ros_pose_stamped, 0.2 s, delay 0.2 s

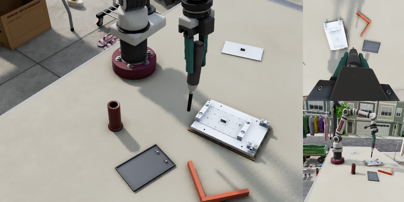R 372 -178 295, 12 -3 -99, -17 -98 1, 33. Camera 716 -785 821, -45 57 -69, 77 63 1
pose: {position: {x: 0.3716, y: -0.1778, z: 0.2949}, orientation: {x: 0.994, y: -0.087, z: 0.060, w: 0.009}}
gripper: {position: 0.0334}

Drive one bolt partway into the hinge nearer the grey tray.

pose: {position: {x: 0.4554, y: -0.1354, z: 0.2748}, orientation: {x: 0.994, y: -0.087, z: 0.070, w: 0.006}}
gripper: {position: 0.0000}
